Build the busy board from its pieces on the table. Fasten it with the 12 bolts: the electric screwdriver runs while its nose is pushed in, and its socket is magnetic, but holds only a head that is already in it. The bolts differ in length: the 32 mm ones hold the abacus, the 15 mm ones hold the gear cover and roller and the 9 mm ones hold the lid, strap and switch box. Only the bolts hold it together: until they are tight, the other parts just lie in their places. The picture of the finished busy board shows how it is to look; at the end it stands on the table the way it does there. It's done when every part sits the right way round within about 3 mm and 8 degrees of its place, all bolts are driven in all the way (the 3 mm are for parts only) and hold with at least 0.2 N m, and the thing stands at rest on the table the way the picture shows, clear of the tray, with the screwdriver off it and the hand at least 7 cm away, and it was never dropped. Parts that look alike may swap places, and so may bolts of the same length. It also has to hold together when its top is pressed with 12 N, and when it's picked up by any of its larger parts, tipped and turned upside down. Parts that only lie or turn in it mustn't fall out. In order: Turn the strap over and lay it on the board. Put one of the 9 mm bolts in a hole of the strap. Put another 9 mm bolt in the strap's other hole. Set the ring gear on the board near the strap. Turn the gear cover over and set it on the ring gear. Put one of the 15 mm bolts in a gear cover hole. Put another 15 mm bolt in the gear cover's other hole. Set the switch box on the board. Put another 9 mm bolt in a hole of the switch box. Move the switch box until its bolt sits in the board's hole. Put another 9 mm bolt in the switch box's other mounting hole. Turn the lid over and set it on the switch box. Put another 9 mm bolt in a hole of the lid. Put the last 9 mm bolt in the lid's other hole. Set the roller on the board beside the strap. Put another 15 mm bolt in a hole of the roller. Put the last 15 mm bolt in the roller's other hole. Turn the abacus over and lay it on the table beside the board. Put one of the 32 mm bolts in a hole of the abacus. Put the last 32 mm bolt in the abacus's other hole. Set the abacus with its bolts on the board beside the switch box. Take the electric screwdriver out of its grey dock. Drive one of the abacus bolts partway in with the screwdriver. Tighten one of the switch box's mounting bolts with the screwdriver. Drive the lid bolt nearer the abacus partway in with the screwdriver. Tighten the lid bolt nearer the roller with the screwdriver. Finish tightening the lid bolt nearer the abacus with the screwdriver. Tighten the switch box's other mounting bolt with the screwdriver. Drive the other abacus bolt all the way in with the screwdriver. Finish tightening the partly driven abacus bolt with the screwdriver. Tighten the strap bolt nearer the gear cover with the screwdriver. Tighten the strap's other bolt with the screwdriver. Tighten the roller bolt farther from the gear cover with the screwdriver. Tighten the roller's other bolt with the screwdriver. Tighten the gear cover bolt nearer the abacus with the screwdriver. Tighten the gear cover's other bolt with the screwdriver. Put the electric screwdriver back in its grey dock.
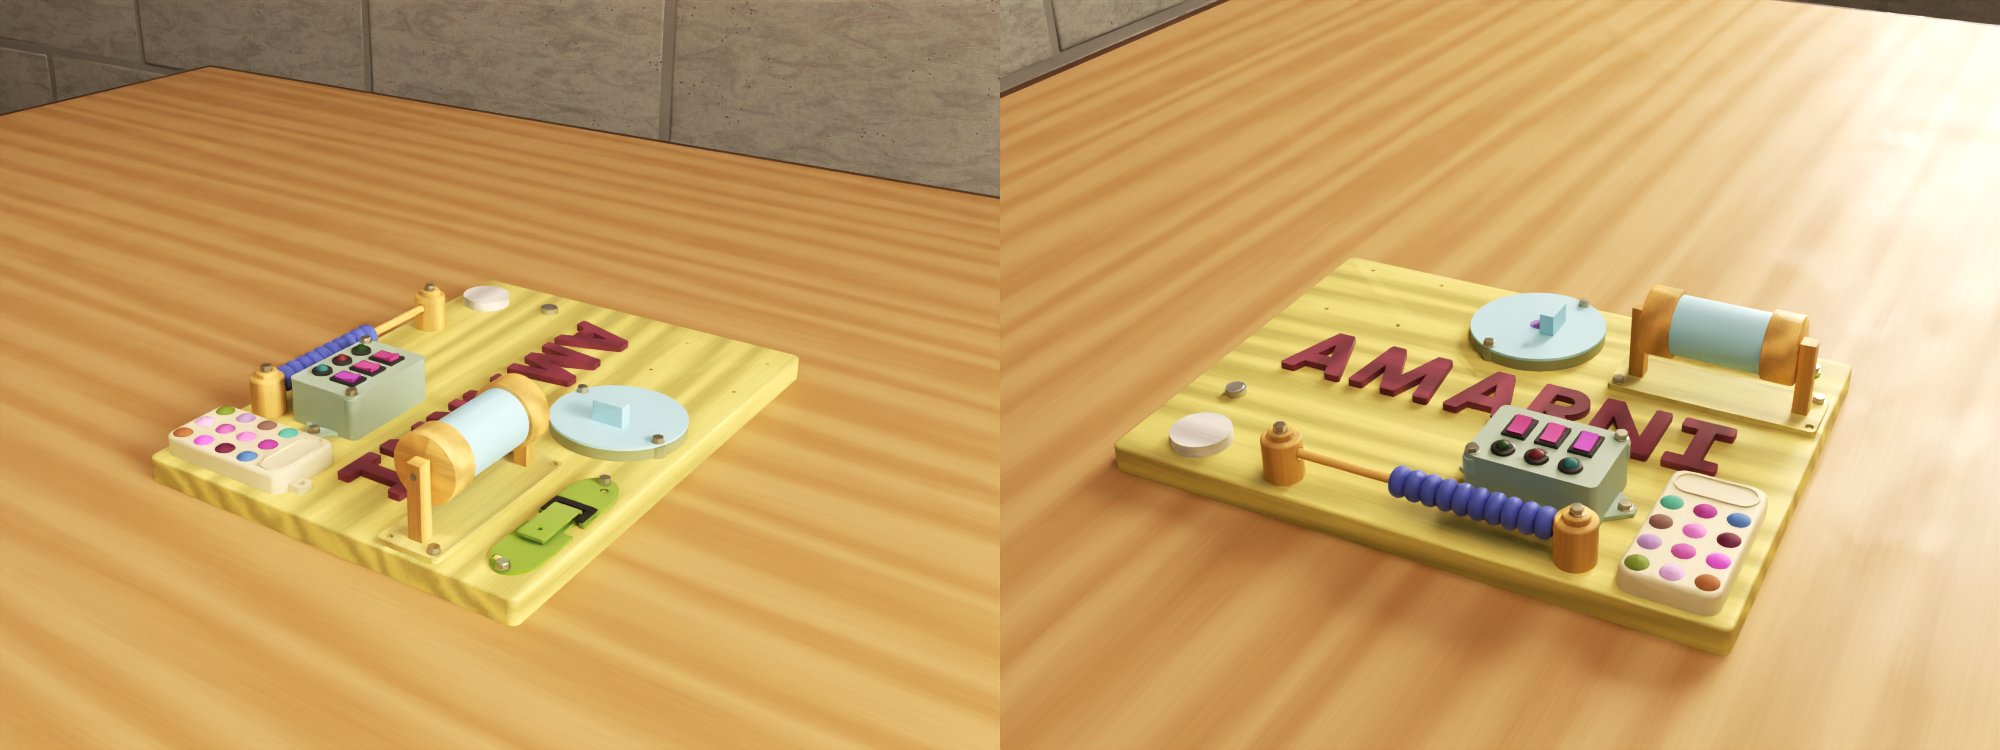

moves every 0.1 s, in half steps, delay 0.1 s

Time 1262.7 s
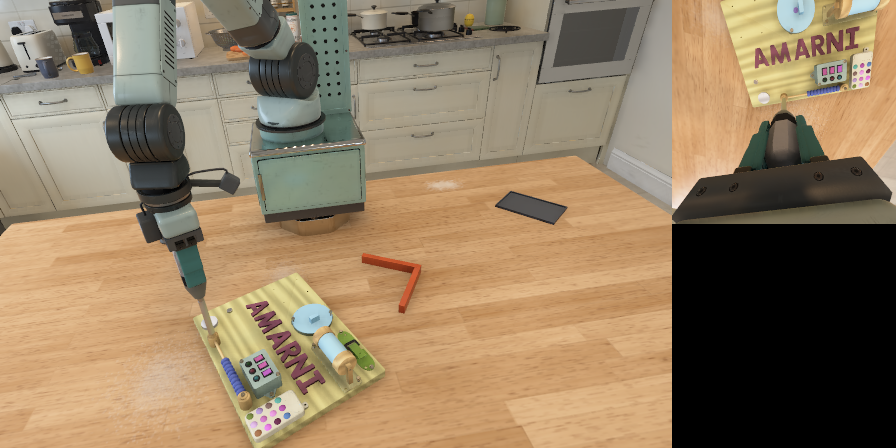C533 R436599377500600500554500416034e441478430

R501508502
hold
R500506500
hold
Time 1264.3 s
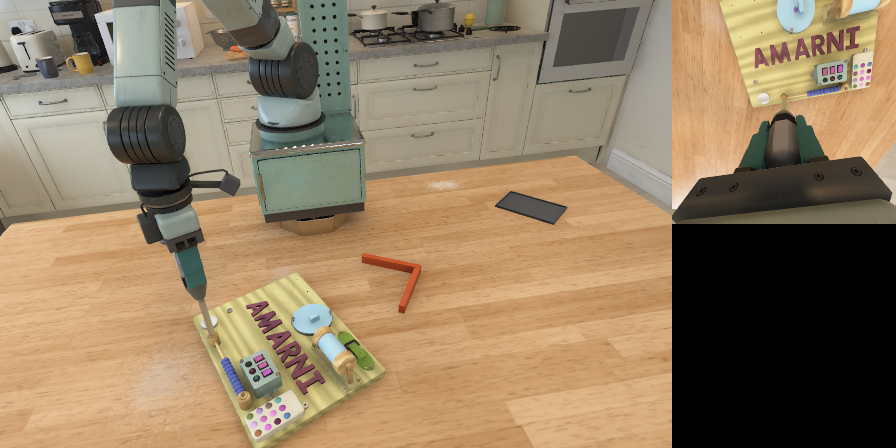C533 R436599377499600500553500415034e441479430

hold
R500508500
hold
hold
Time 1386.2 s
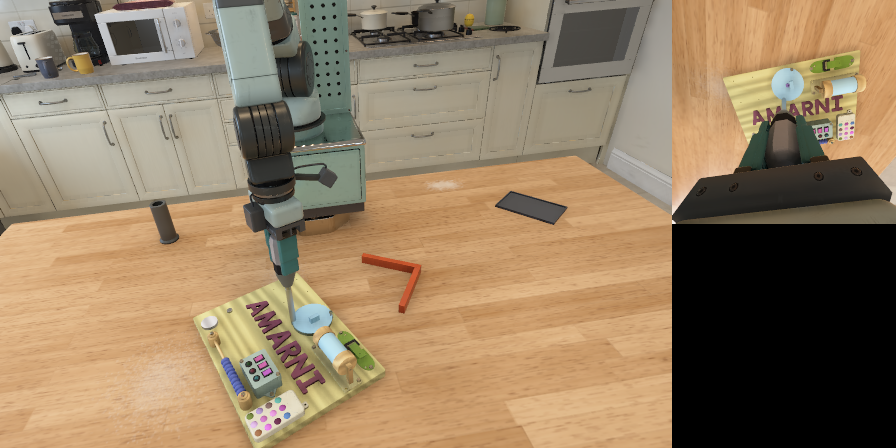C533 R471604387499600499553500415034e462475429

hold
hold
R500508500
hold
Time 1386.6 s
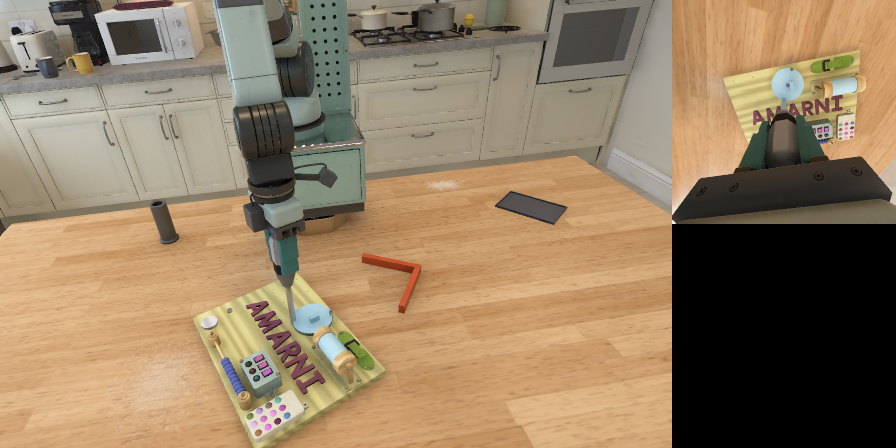C533 R471604387499600499553500415034e462475428

hold
R500502500
R500498500
R500498500
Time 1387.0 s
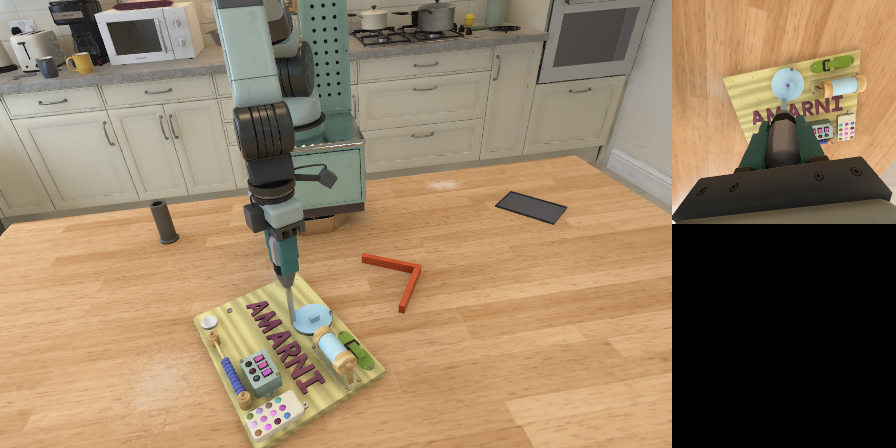C533 R471604387499600499553500415034e461475429

R500500500
hold
hold
hold
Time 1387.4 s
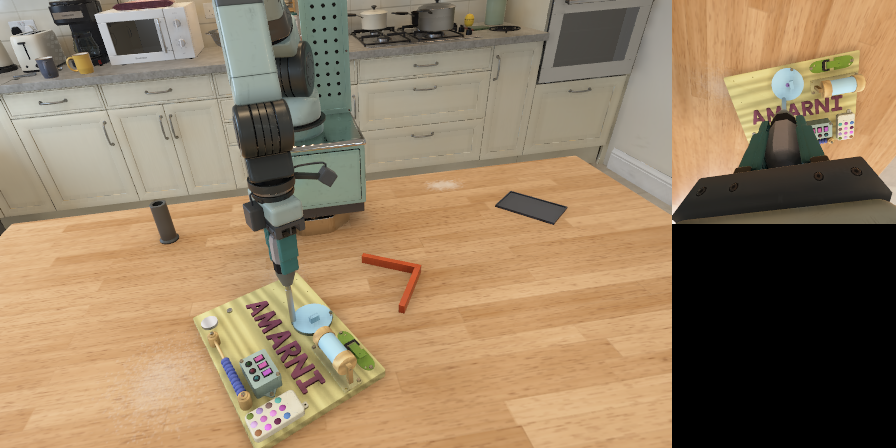C533 R471603387499600499553500415034e461475429

hold
hold
hold
hold
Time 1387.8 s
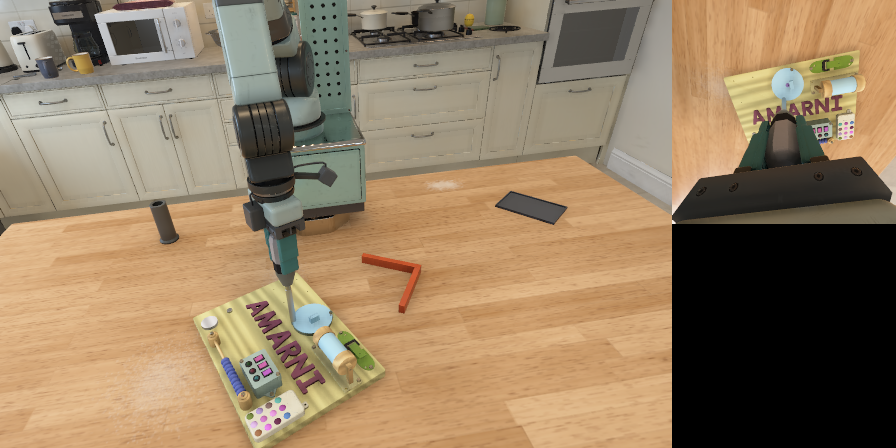C533 R471603387499600499553500415034e461475429

hold
hold
R498506501
R498512501
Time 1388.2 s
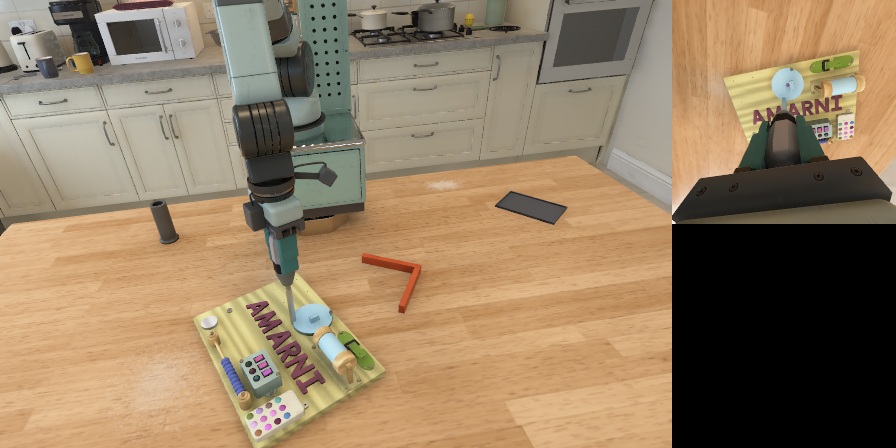C533 R471603387499600499553500415034e461475429

hold
R500508500
R500502500
R500498500
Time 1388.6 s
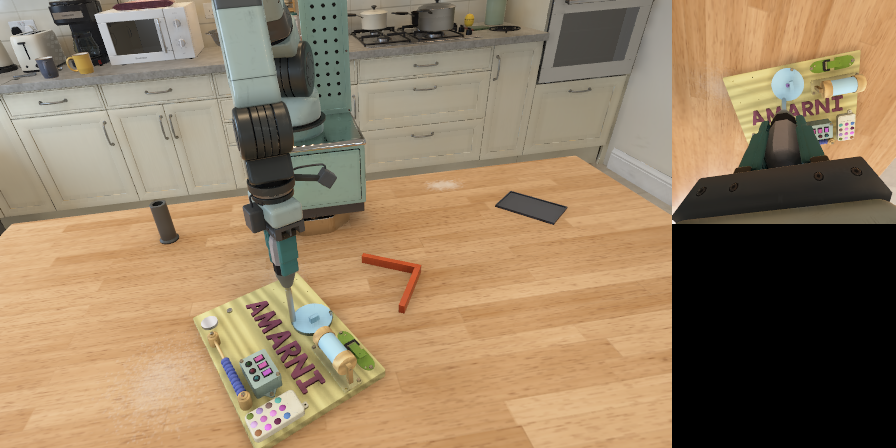C533 R470604387499600499553500415034e461475428

R500496500
R500498500
hold
hold
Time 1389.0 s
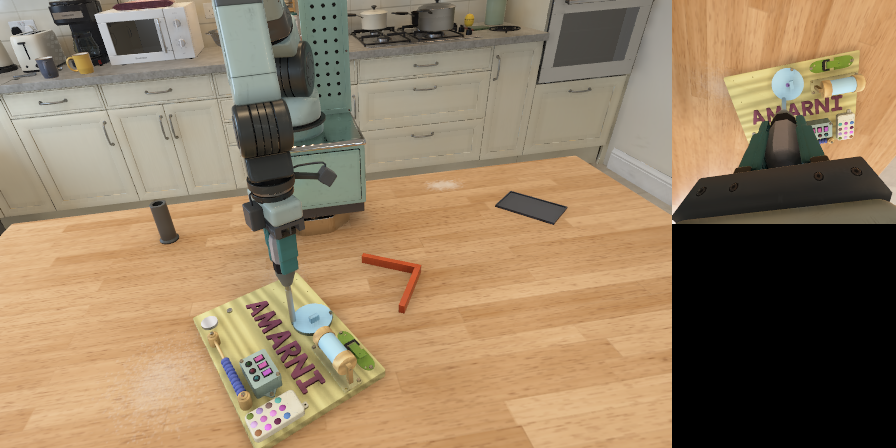C533 R470603387499600499553500415034e461475429

hold
hold
hold
hold
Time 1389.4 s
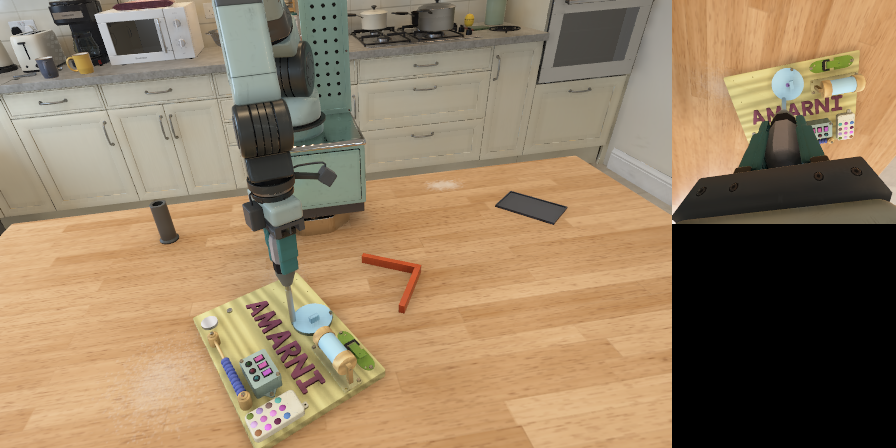C533 R470603387499600499553500415034e461475429

hold
hold
hold
hold
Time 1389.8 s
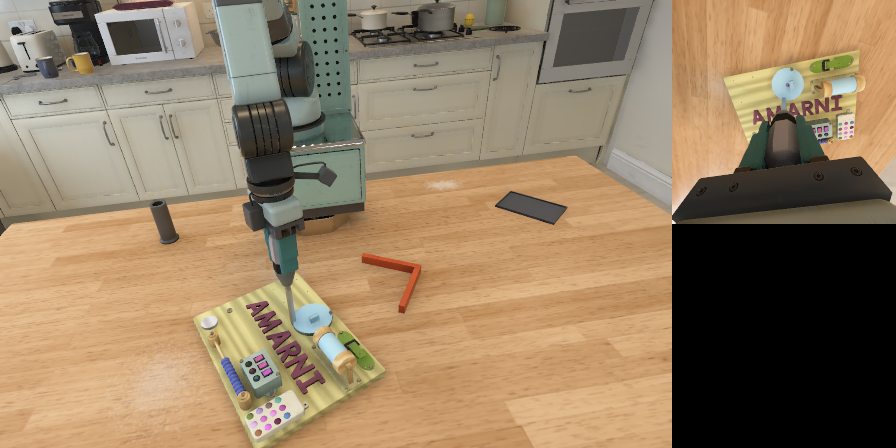C533 R470603387499600499553500415034e461475429

hold
hold
hold
hold
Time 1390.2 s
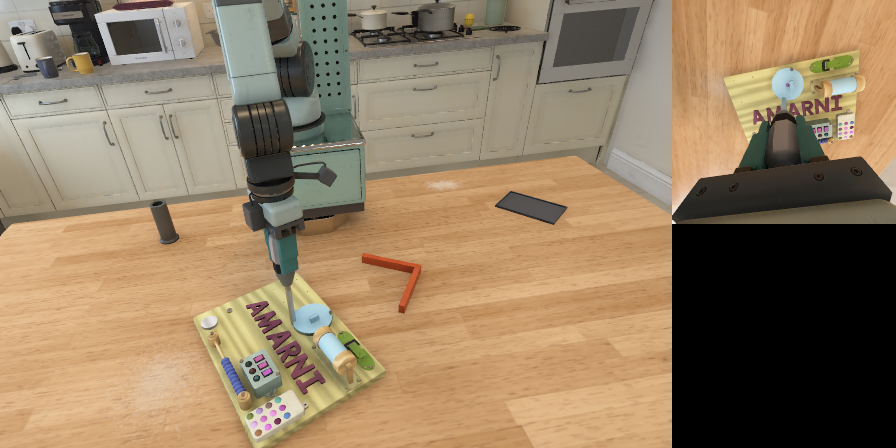C533 R470603387499600499553500415034e461475429

hold
hold
hold
hold
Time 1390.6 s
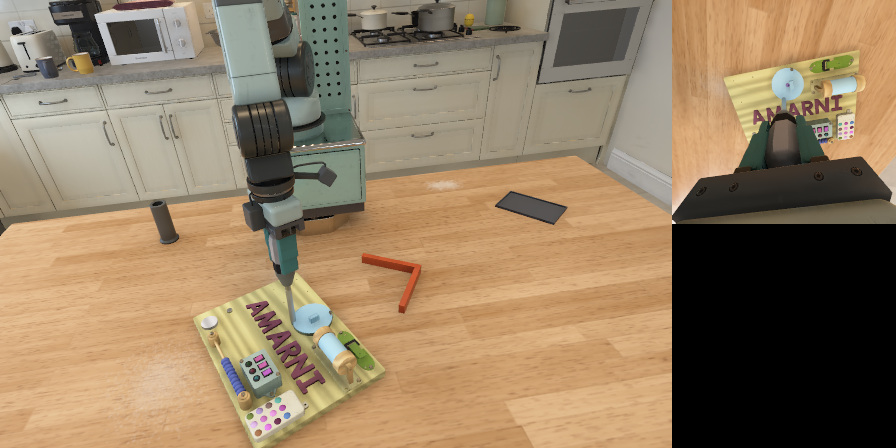C533 R470603387499600499553500415034e461475429

hold
hold
hold
hold
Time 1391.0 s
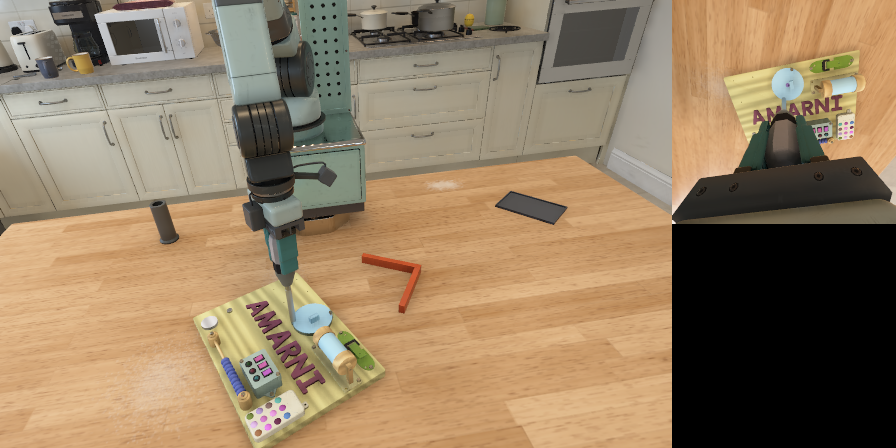C533 R470603387499600499553500415034e461475429

hold
hold
hold
hold
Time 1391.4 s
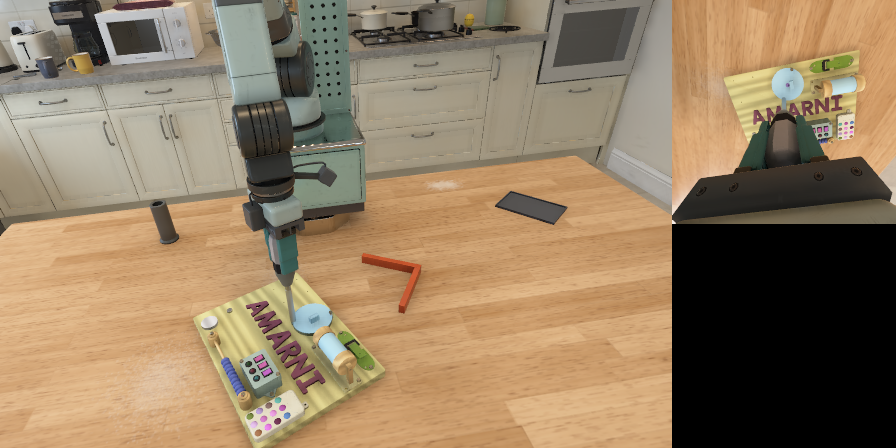C533 R470603387499600499553500415034e461475429

hold
hold
hold
hold
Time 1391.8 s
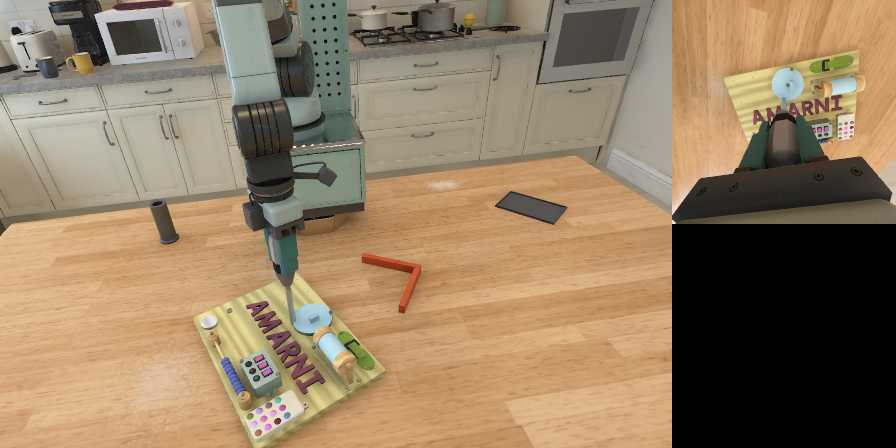C533 R470603387499600499553500415034e461475429

hold
hold
hold
hold
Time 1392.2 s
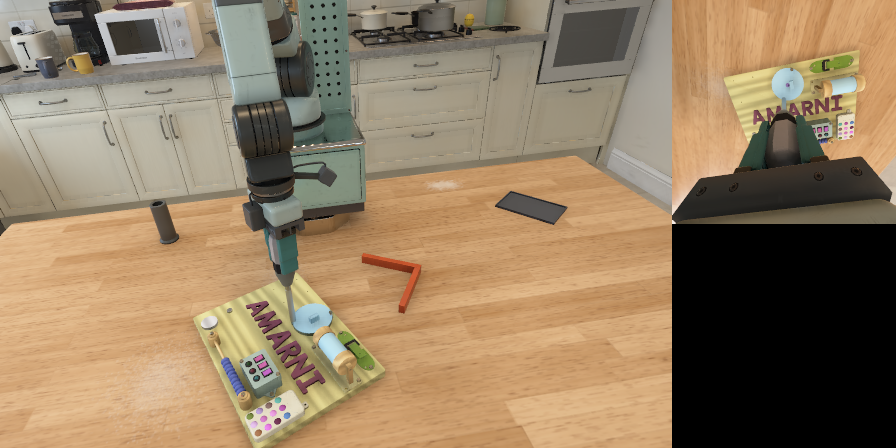C533 R470603387499600499553500415034e461475429

hold
hold
hold
hold
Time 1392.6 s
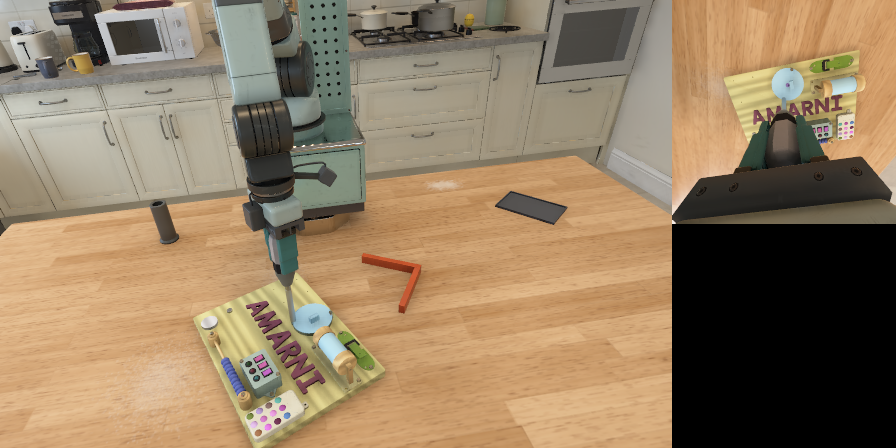C533 R470603387499600499553500415034e461475429

hold
hold
hold
hold
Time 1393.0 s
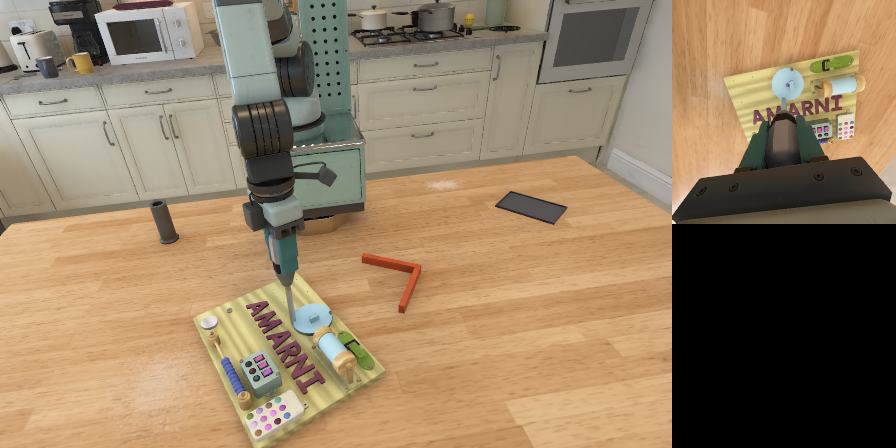C533 R470603387499600499553500415034e461475429

hold
hold
hold
hold
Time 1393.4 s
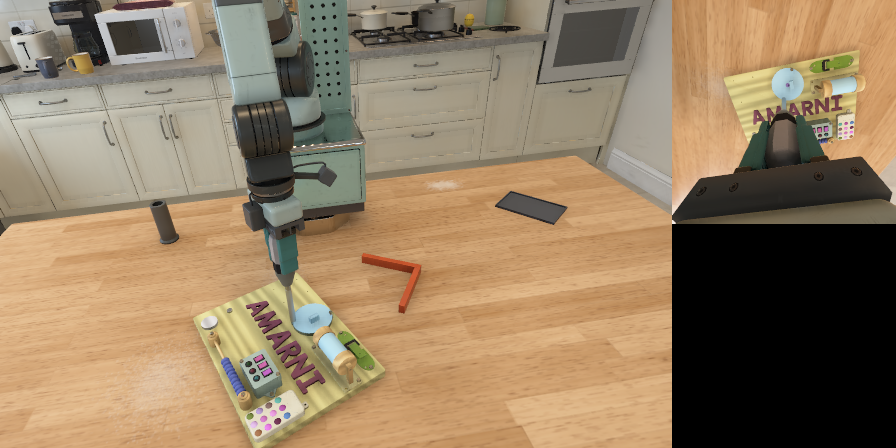C533 R470603387499600499553500415034e461475429

hold
hold
hold
hold
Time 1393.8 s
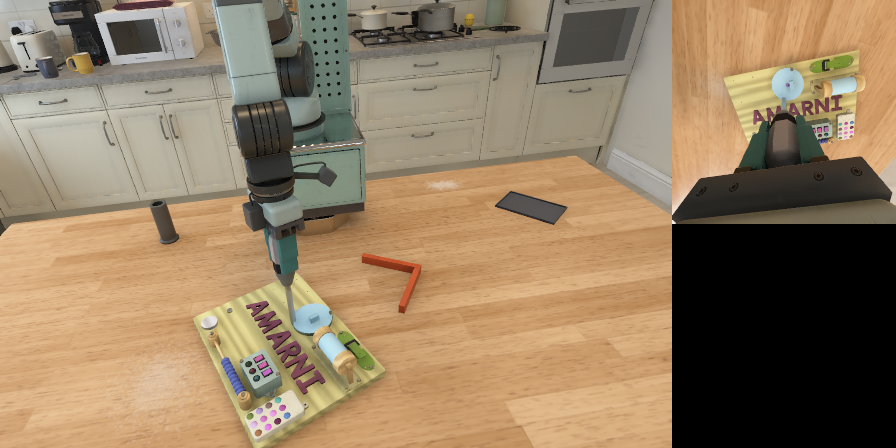C533 R470603387499600499553500415034e461475429

hold
hold
R500486500500496500500
R503460501500490500500
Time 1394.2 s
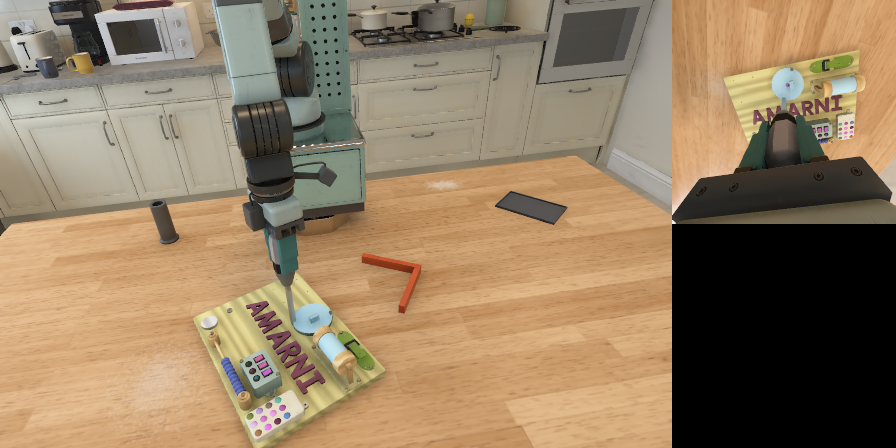C533 R470603387499600499553500416034e461474429

R503452501500490500500
R502470499
hold
hold
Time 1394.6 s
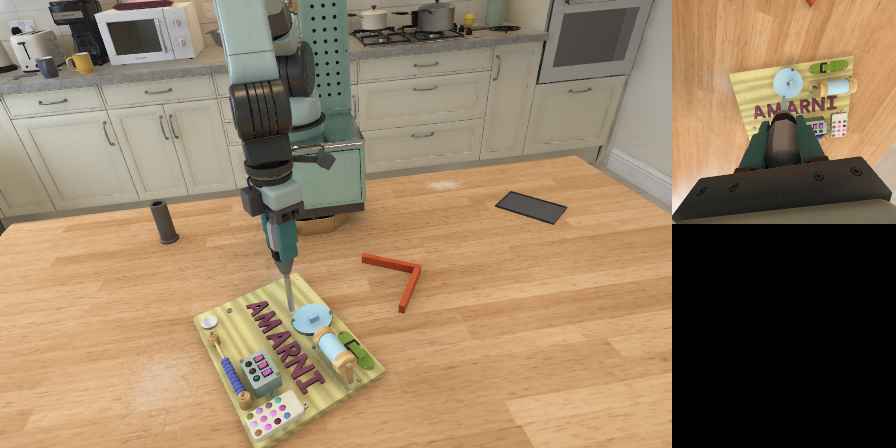C533 R471596387499600499558500418034e461471434

hold
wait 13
R507498501
R517496502500502500500
R533496503
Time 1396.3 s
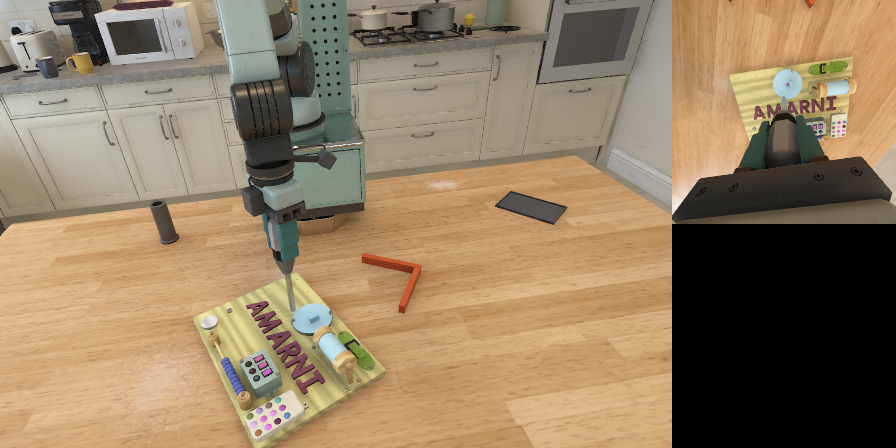C533 R472596387499600499557500418034e462471434

R547496505500504500500e521500498
R559496505500506500500
R562494506500506500500
R546496505500504500500
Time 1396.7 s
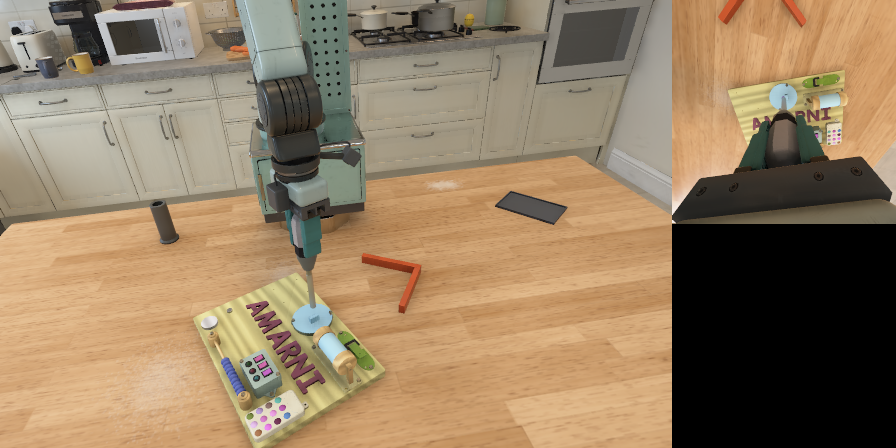C533 R483596389499600499554500416034e467471434

R527502504
R512504501
hold
hold
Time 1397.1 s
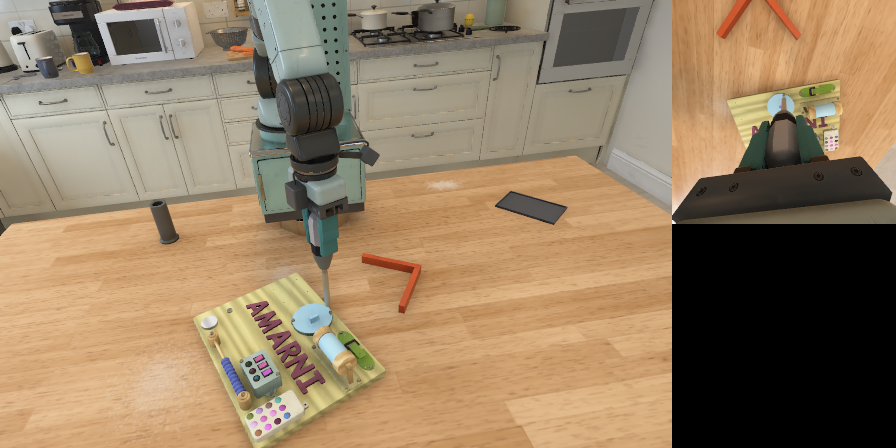C533 R487597389499600499554500416034e470471433

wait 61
R501500502
R501504502
R502508504
R504510503
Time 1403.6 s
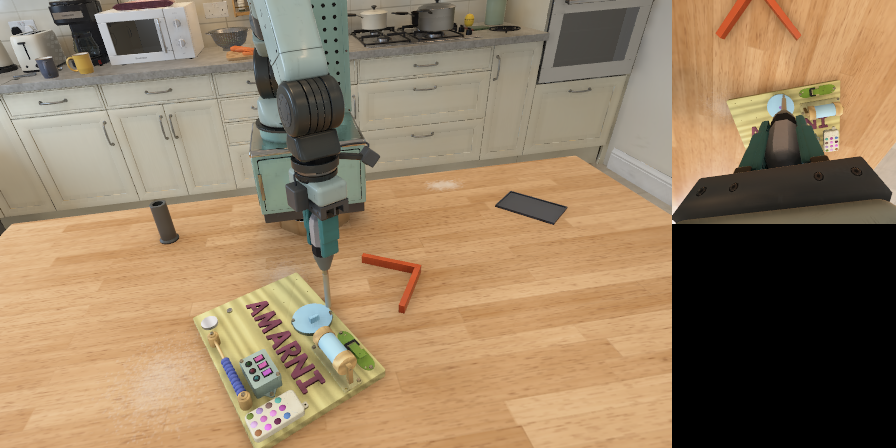C533 R487598389499600499554500416034e470472432

R504510503
R503510501
R501508502
R500510500
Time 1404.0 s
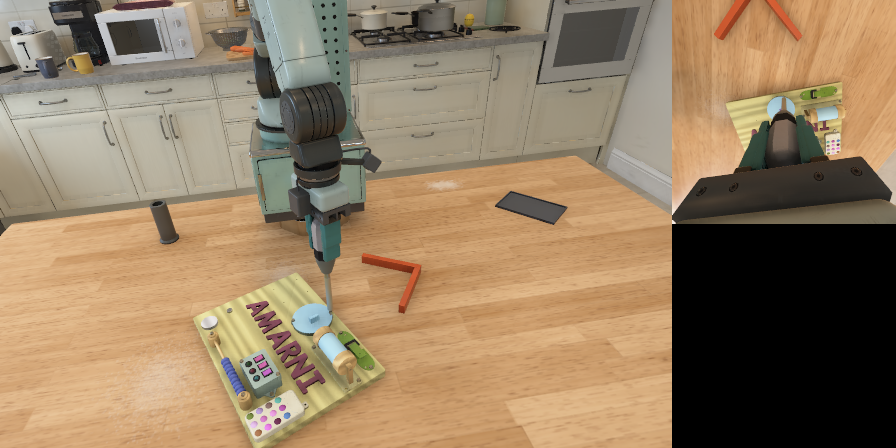C533 R488600390499600499554500416034e471473431

R500508500
R501506497
hold
R500506500
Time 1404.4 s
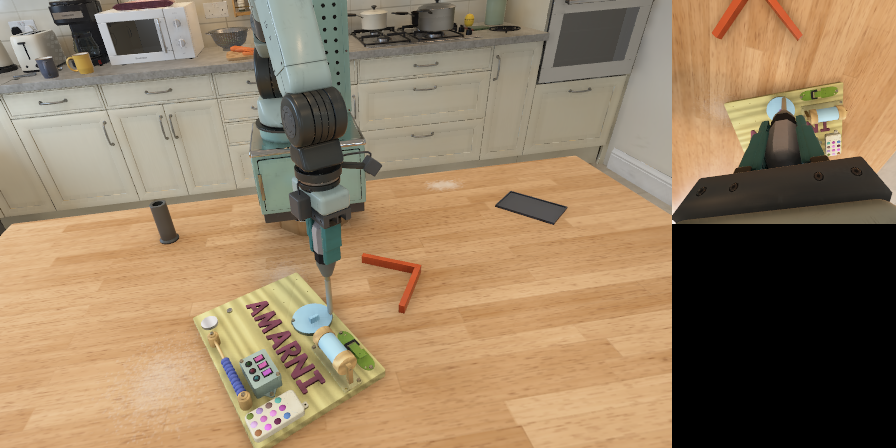C533 R488601389499600500554500416034e471474430

R500506500
R500508500
R500510500
R499512503
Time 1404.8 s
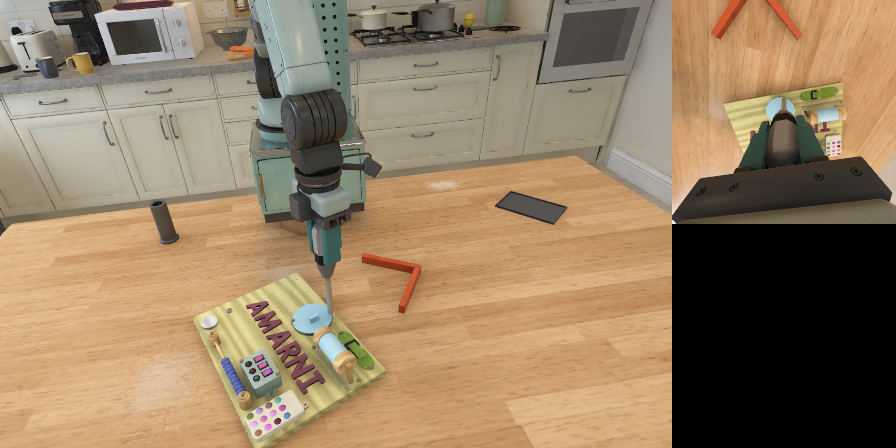C533 R488602389499600499554500416034e471474430

R502512504
hold
R500498500500500500500
hold
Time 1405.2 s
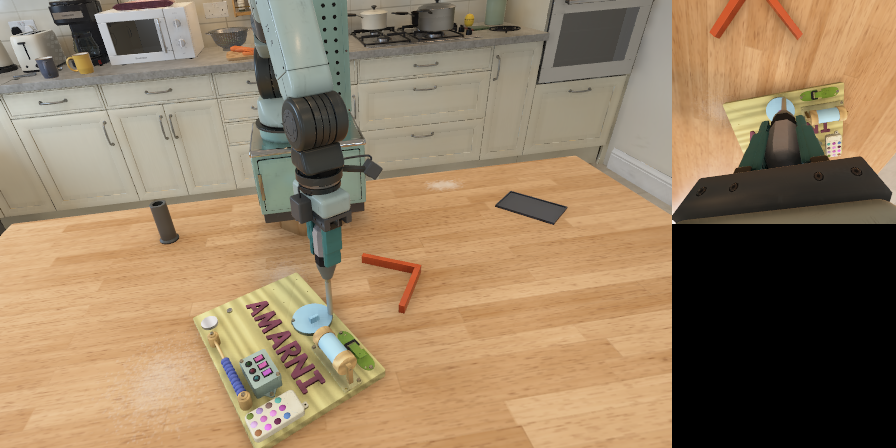C533 R488602389499600499554500416034e472474430

hold
hold
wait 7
R501502502
R501500502500502500500
